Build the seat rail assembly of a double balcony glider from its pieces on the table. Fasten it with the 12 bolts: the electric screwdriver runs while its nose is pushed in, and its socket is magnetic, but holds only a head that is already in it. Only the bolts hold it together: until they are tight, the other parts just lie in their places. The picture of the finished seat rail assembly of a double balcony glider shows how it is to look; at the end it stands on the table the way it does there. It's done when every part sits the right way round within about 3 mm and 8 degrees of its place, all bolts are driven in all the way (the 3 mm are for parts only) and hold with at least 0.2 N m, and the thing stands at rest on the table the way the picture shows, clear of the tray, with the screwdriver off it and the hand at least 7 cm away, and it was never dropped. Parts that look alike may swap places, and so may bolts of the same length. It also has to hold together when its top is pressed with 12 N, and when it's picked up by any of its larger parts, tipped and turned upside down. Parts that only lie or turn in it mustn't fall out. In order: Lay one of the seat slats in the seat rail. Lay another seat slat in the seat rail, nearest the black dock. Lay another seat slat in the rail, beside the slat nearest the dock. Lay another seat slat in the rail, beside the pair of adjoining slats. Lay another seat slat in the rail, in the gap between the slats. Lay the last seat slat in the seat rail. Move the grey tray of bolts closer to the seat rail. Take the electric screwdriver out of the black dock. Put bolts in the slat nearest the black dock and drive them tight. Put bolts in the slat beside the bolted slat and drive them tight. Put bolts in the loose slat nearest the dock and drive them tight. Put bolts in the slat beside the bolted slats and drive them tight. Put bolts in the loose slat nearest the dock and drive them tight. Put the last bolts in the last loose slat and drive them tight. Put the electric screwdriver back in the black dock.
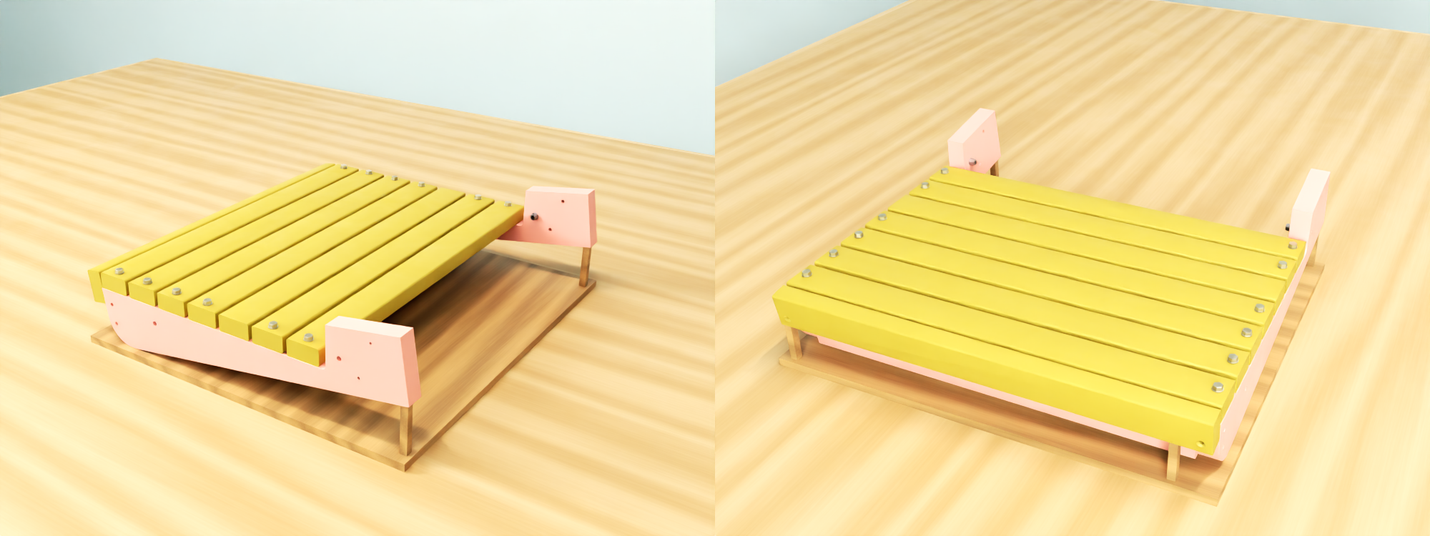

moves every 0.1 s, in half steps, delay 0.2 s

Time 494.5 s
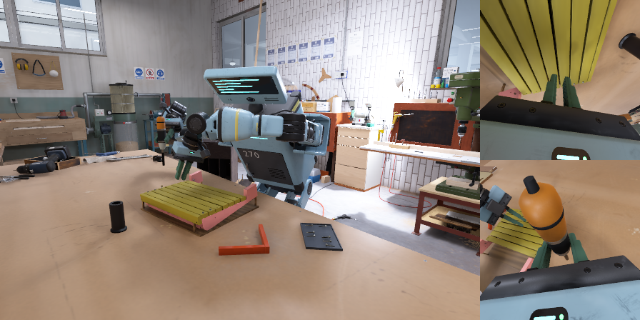C513 R415546539482556419402500522035e398552645 L448572486463592508416470454013e547525475

L559496462476528509500
L561498463477526507500
L562498465477526507500
L562498465476526509500e580500488
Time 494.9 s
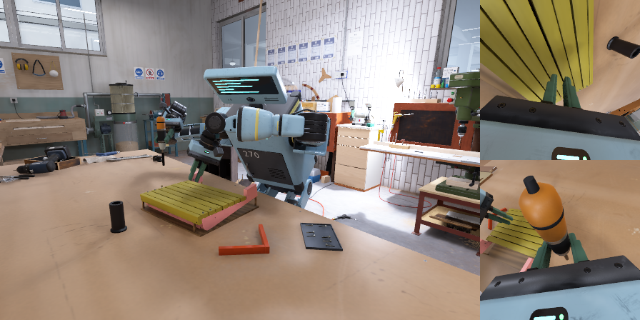C513 R415546539482556419402500522035e398552645 L461571478457590499412458478013e563526470

L562498465476526509500
L563500467477528507500
L563504467478528509500
L562502465477526510500
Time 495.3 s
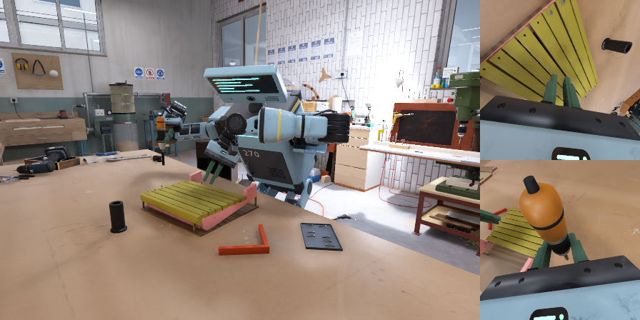C513 R415546539482556419402500522035e399551646 L474571470451587492413451504013e580527468

L562502465476526509500
L560502465476526509500
L558502464476526509500
L557504465477526507500
